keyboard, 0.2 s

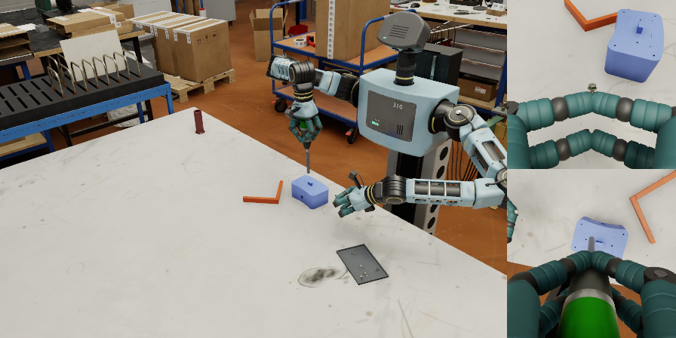R 134 666 1313, 4 100 -7, -75 8 66, 0, tips 19 -6 126, 19 6 127, -19 13 130, -19 -16 130. L 224 841 1176, -64 55 53, 63 -2 78, 0, tips 19 5 108, 19 -4 108, -19 -5 109, -19 5 108. Base. Camera 929, -3 51 86, 100 6 0

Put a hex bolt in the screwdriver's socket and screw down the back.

R> d8 r2 s21 k2 l2 L> a15 r1 w16 i4 j4
